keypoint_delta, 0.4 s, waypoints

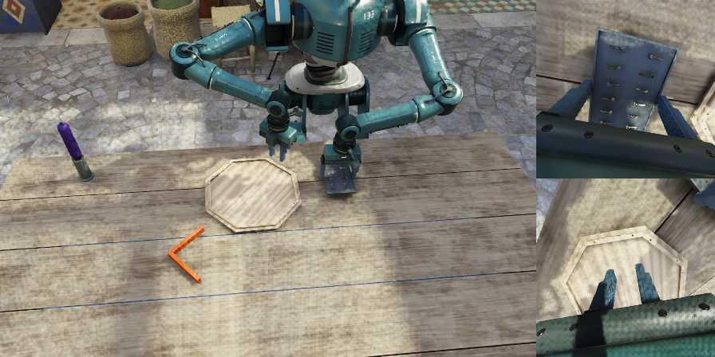R 33 953 956, 0 100 0, 82 0 -58, 30. L 236 1023 935, 0 100 1, -100 0 -6, 96. Base. Camera 1064, 0 75 67, 100 0 0

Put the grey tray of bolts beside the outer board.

R500500500 L479521507517501499485501503 B500500500
